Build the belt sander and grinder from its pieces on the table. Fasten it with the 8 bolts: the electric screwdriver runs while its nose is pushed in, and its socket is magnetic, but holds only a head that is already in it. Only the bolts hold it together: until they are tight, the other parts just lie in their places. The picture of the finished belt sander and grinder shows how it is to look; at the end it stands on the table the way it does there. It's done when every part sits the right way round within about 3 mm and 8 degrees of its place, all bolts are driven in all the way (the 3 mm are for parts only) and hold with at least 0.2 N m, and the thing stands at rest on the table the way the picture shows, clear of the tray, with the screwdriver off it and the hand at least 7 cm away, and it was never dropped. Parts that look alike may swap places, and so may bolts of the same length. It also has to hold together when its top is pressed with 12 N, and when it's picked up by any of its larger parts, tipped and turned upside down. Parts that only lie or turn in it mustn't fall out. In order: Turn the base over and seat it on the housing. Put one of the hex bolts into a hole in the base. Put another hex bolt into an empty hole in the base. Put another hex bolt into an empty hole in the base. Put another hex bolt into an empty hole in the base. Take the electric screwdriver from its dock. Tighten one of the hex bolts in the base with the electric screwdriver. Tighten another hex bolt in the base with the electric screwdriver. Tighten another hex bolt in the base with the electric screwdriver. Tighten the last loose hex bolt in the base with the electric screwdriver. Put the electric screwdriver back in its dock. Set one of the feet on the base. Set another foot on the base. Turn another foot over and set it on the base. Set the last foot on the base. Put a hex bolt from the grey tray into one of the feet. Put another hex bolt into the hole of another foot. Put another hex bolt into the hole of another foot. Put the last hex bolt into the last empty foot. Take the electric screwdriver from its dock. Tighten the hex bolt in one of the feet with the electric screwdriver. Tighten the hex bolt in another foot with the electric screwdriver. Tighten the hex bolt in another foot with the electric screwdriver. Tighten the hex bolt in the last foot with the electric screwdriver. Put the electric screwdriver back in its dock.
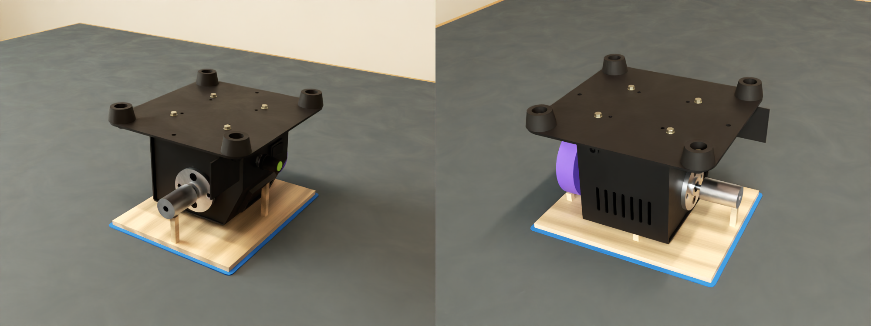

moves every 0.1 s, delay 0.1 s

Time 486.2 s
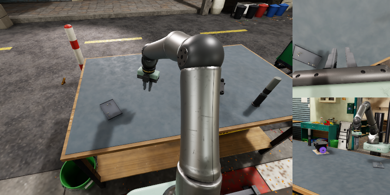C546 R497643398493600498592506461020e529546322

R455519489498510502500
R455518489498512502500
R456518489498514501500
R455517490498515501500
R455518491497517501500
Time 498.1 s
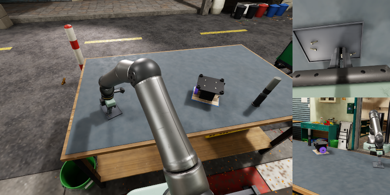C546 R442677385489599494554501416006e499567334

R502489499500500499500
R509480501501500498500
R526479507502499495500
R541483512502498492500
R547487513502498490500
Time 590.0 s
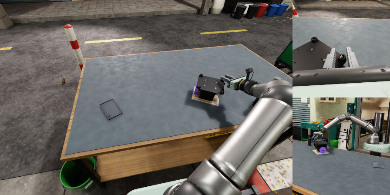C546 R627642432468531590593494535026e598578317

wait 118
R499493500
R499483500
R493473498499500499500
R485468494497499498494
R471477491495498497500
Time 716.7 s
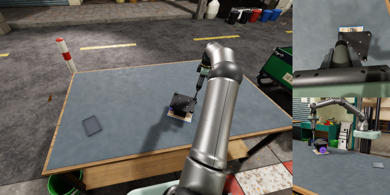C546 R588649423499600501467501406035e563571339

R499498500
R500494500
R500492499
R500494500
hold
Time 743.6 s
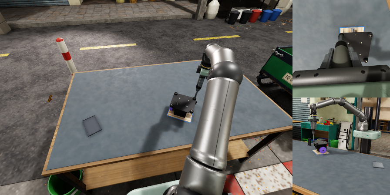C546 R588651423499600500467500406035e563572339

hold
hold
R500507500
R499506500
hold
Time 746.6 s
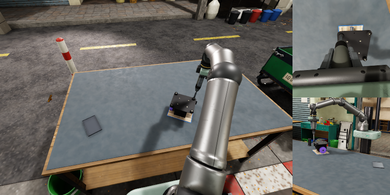C546 R588651424500600502467502406035e563572339

hold
hold
hold
hold
hold
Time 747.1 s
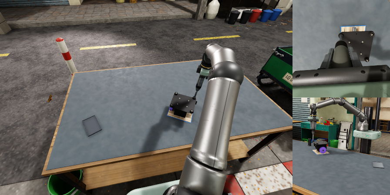C546 R589651423501600502466502406035e562572339

hold
hold
hold
R503506497
hold
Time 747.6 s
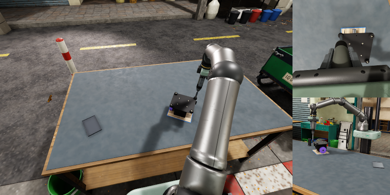C546 R589651423501600500466500406035e562572340

hold
hold
R505507501
R500506497
hold
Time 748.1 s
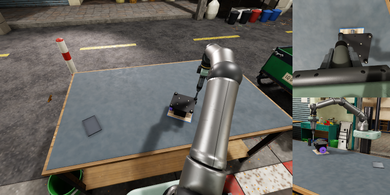C546 R588651423499600499467498406035e563573340

R500506504
hold
hold
hold
hold
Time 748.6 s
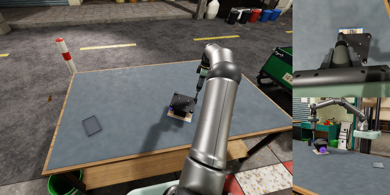C546 R588651422499600498467497406035e563573340

hold
hold
hold
hold
hold
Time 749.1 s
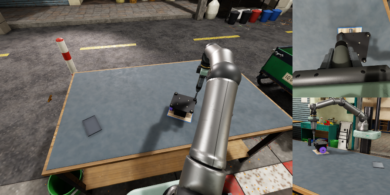C546 R587651423498600500467499406035e563573339

hold
R500505497
hold
R499506504
hold
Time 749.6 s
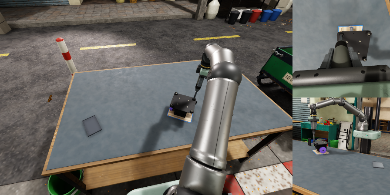C546 R587651424498600503467502406035e563572339

hold
hold
hold
hold
hold
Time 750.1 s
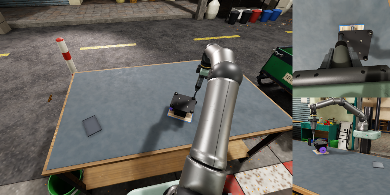C546 R588651424499600503467502406035e563572339

hold
hold
hold
hold
hold
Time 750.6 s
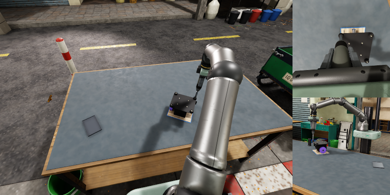C546 R588651424500600501467502406035e563572339

hold
hold
hold
hold
hold
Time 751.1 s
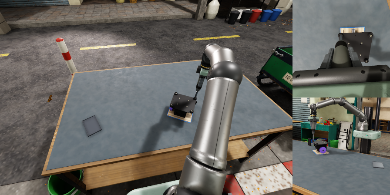C546 R588651424500600502467502406036e563572339

hold
hold
hold
hold
R500502499
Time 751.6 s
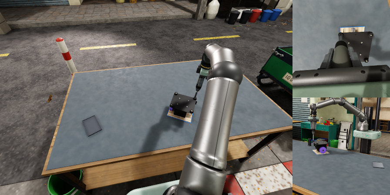C546 R588651424500600502467502406036e563572339

R499499499
R498498500
R498498500
R498495500
R499493500
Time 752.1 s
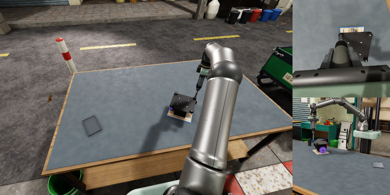C546 R588649423499600501467501406036e563572339

hold
hold
hold
hold
hold
hold
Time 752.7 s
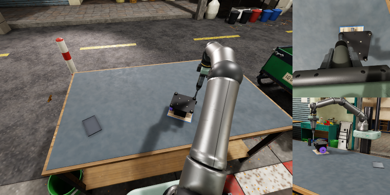C546 R588648423499600501466501406036e563571339

hold
hold
hold
hold
hold
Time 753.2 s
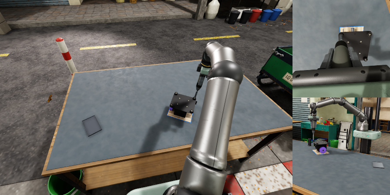C546 R588648423499600501466501406036e563571339

hold
hold
hold
hold
hold
hold
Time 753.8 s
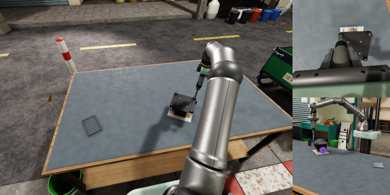C546 R588648423499600501466501406036e563571339

hold
hold
hold
hold
hold
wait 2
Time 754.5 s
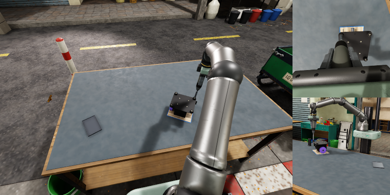C546 R588648423499600501466501406036e563571339

hold
hold
hold
hold
hold
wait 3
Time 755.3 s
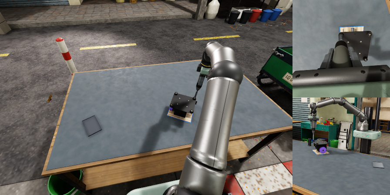C546 R588648423499600501466501406036e563571339

hold
hold
hold
hold
hold
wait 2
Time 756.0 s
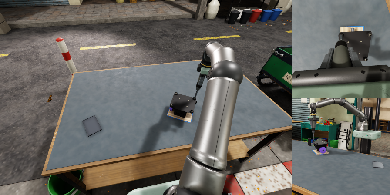C546 R588648423499600501466501406036e563571339

R501499499
R501500499
R500500500
hold
R500500500
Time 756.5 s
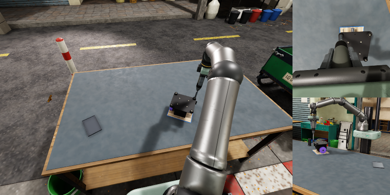C546 R588649423499600501466501406036e563572339

hold
R500500499
R501500499
hold
R500500501
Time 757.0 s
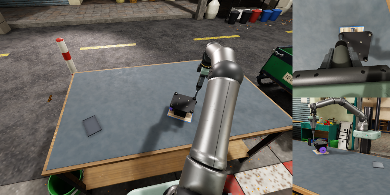C546 R588649423499600501467501406036e563571338

hold
R499500500
R499500499
hold
hold
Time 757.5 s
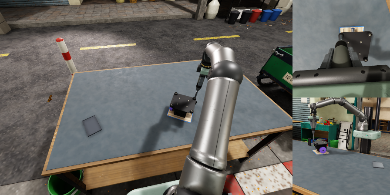C546 R588649423500600501466501406036e563571338

hold
R500500500
hold
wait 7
R500502500
R500504500
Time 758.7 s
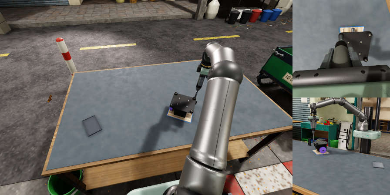C546 R588649423500600501466501406036e563571339

R500504500
R499504500
R498504500
R499504500
R501504499
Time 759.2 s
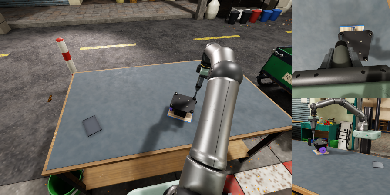C546 R587650423499600501467501406036e563572339

R500504499
R501504498
hold
R501504498
R500505498
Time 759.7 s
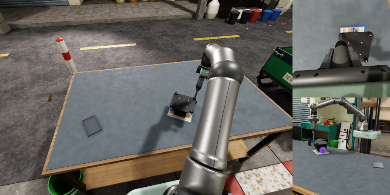C546 R588651423500600502467502406036e563571339

R500505499
R502505500
R503504499
R502505499
hold
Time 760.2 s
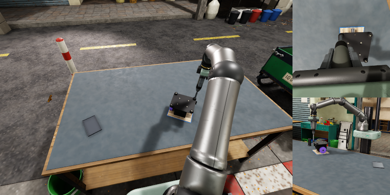C546 R588651423499600501467501406035e563572339

R502505502
hold
R502506501
hold
R500506503
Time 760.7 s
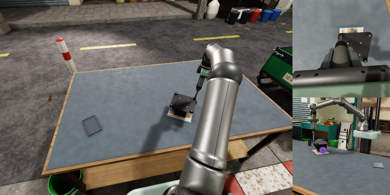C546 R588651423499600501467500406035e563573340

hold
R500506501
R498506501
R498507502
R499505501
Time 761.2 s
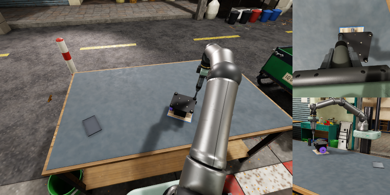C546 R588651424499600501467501406035e563573340

hold
R499506499
R499506499
hold
hold
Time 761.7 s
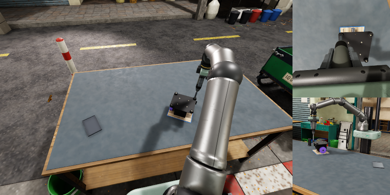C546 R588651424500600502467502406035e563571339

hold
hold
hold
R501505500
hold
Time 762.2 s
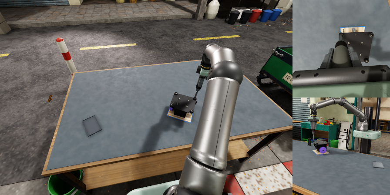C546 R588651423500600502467502406036e563571339

hold
hold
hold
hold
hold
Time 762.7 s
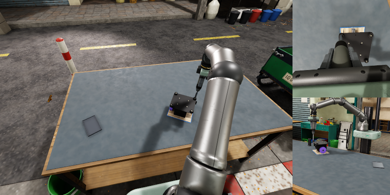C546 R588651423500600501467501406035e563572339

hold
hold
hold
hold
hold
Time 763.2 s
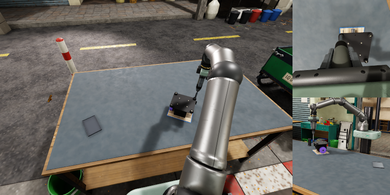C546 R588651423500600501467501406035e563572339

hold
hold
hold
hold
hold
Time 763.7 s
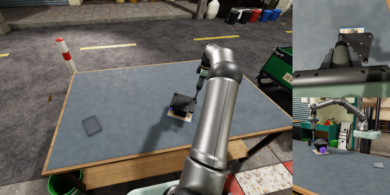C546 R588651423500600501467501406035e563572339

R500505501
hold
R498506499
hold
hold
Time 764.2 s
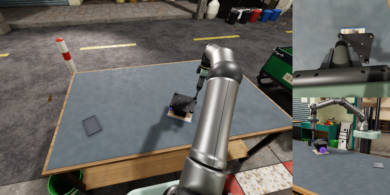C546 R589651423501600500466501406035e562572339

hold
hold
hold
R502505503
R502505503
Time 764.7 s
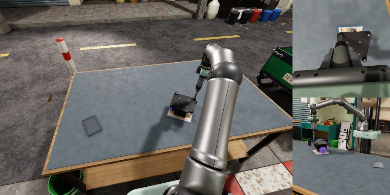C546 R587651423498600500467499406035e563573339

hold
R503505500
hold
R499507501
R500506502
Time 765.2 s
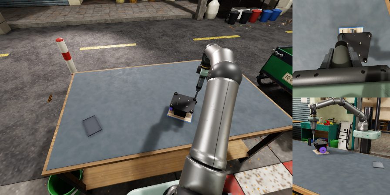C546 R588651423500600500467500406035e563572339

hold
R500506499
hold
hold
hold
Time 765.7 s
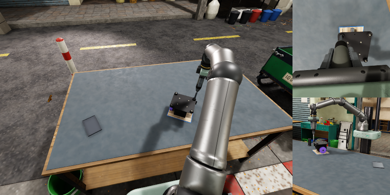C546 R588651423499600501467500406035e563572339

hold
hold
hold
hold
hold
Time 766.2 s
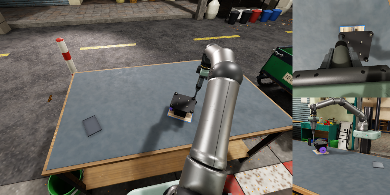C546 R588651424500600502467502406035e563572339

hold
hold
hold
hold
R501506499
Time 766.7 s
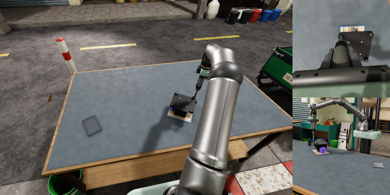C546 R588651423500600502467502406035e563572339

R499505500
R500506502
R501505501
hold
hold
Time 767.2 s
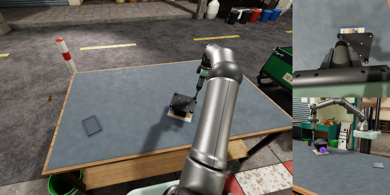C546 R588651423500600500466500406035e563572339

R499506502
hold
hold
R499507500
R498505502
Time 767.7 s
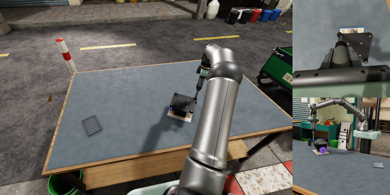C546 R588651423500600499467499406035e563573340

hold
hold
R502506498
hold
hold
